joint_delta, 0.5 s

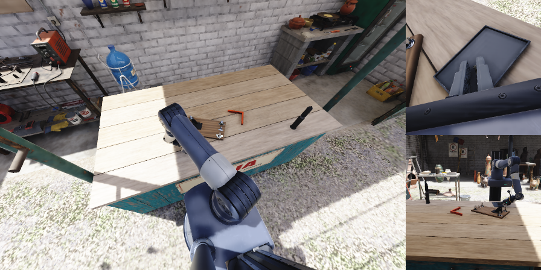R joints -21 87 63 -34 86 -18, 434 12 781, -43 -77 -47, -87 49 0, 13. Torso joints 590. Base. Camera 10 132 1604, 54 -18 -82, -31 -95 0

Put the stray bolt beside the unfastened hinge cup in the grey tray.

R490481497509522491523 B500500500
